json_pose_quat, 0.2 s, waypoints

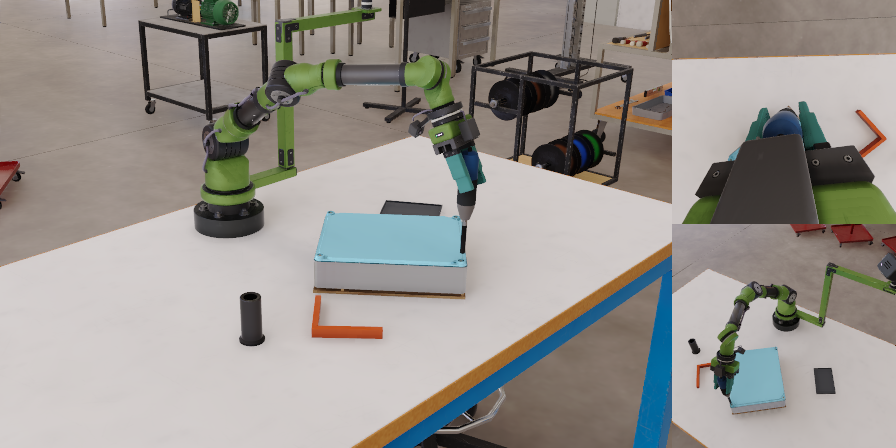R 635 99 251, 45 6 -89, 17 -99 1, 41. Camera 1523 -1155 803, -65 65 -39, 71 71 0
{"arm": {"position": [0.635, 0.099, 0.251], "rotation": [0.013, -0.968, -0.084, -0.235], "gripper": 0.041}}

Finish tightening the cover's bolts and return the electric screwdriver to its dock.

{"arm": {"position": [0.634, 0.099, 0.243], "rotation": [0.013, -0.968, -0.085, -0.234], "gripper": 0.001}}
